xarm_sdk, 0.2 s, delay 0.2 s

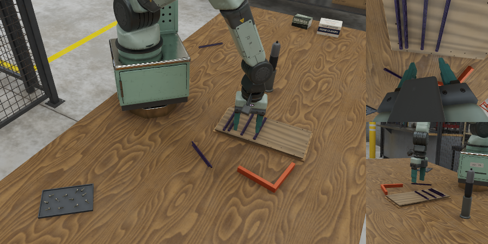R 302 267 79, 0 0 -100, 40 92 0, 59. Camera 1068 -148 809, -74 19 -65, 24 97 1
arm.set_servo_cartesian([302.4, 267.3, 78.9, -180.0, 0.3, 156.3])
arm.set_gripper_position(537)

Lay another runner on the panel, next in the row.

arm.set_servo_cartesian([335.6, 194.0, 94.7, -180.0, 0.2, 173.9])
arm.set_gripper_position(540)
